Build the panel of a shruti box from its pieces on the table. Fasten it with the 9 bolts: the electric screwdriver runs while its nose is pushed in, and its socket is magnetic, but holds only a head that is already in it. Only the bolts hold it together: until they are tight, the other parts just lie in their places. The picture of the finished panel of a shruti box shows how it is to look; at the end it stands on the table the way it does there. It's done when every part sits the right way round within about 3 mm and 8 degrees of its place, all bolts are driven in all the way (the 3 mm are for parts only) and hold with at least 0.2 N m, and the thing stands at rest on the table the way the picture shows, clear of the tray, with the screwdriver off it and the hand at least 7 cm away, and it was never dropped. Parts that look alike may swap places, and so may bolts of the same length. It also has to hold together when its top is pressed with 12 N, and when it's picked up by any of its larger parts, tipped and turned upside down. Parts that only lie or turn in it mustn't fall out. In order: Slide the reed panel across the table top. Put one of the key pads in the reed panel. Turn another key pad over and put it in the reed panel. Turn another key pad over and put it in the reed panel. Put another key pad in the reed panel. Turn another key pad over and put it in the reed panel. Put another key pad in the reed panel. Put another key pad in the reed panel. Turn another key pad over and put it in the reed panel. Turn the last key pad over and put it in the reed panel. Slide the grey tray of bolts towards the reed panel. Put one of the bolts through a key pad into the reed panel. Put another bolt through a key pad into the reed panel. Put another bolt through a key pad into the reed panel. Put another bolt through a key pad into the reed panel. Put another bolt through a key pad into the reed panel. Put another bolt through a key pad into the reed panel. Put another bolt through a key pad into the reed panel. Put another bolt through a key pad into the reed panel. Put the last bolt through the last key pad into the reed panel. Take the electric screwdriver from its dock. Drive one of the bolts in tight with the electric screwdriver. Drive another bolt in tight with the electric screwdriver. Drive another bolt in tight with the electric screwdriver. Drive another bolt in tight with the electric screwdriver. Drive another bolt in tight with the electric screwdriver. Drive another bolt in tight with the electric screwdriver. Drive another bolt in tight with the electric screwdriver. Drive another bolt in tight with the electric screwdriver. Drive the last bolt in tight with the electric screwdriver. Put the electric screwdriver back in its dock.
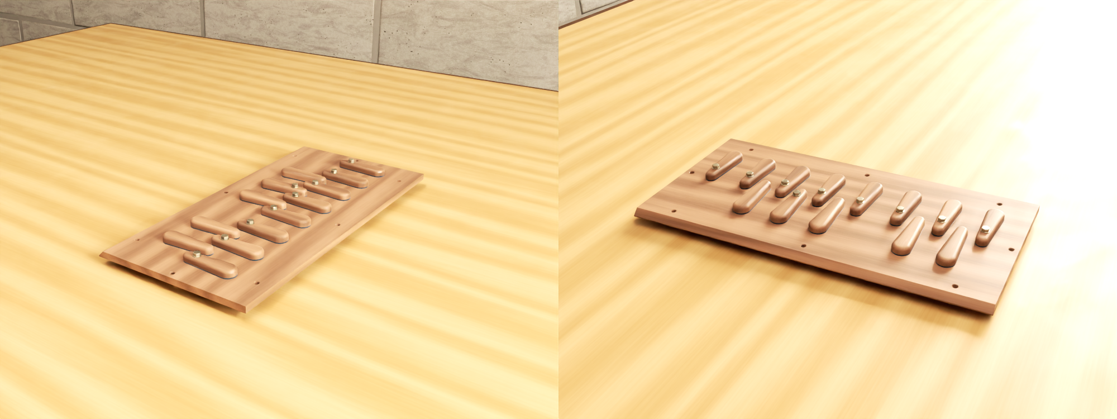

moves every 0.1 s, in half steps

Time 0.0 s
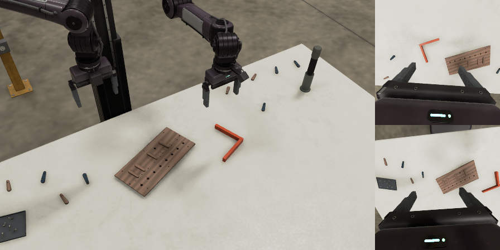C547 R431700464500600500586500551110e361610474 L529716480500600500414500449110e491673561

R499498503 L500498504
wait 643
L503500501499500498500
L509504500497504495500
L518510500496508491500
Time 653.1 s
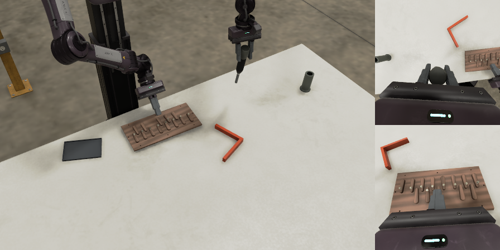C547 R472774517533571438412500453000e405678501 L555717535508598484404503472034e556627616

R497516504 L412498469501534506500
L413500471501532506500
L413500471501532506500e499498447
L412500469499534507500
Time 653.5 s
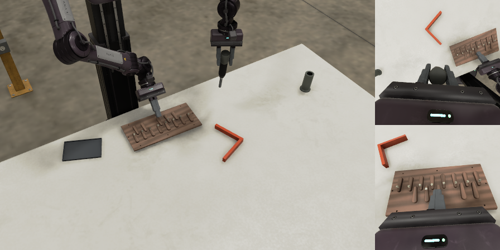C547 R472777517532571437411499454000e406679503 L533718527498599484400498501034e556627606

L410500470499534507500
L413500471498534505500
R498498501 L414498468496534506500e489500441
Re497504495 L414500468496534506500
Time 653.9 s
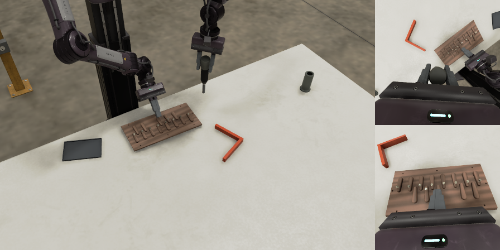C547 R472777517532571437411499454000e406678503 L514718520489598484404494527034e554628594

L413500471496534506500e484504439
L413498471496534506500
L412496469494532505500
L408500471492532506500e475506439
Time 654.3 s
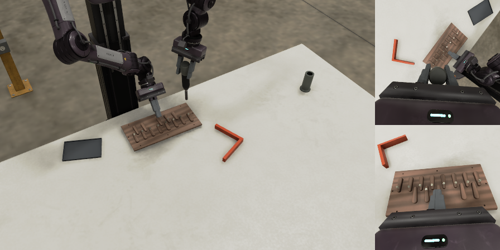C547 R472777517532571437411500454000e406679503 L495719513480597484415491552034e550629581

L409498468492534506500
L411498467492534506500
L414498468492532506500
L415498470492532506500
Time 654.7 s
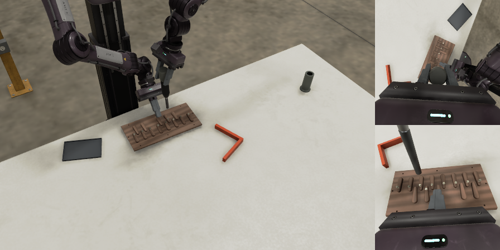C547 R472777517532571437411500454000e406679502 L477719507472595484429491570034e543631568

L413500471490532507500e461506446
L413500471487532506500
L415500470487532506500
L419500470489530505500
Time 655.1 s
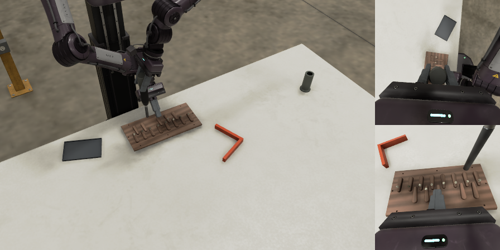C547 R472776517533571437411500454000e405680502 L456720499463592485452495588034e534633557

L437510479491524504500
L458520487491516504500
L478532495495508503500e480516485
L490536498
